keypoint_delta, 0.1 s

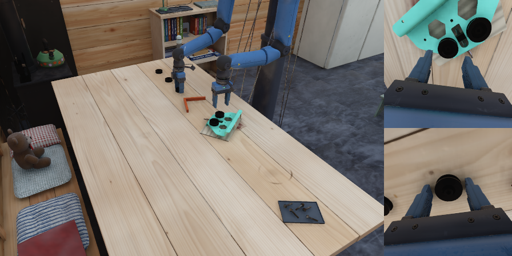R -73 875 1592, 0 100 0, 40 0 -91, 64. L 154 783 1266, 0 100 0, -93 0 -36, 58. Base. Camera 891, 0 60 80, 100 -1 0

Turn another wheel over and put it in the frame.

R500500500509501480491501522 L500500500500500500500500500 B500500500
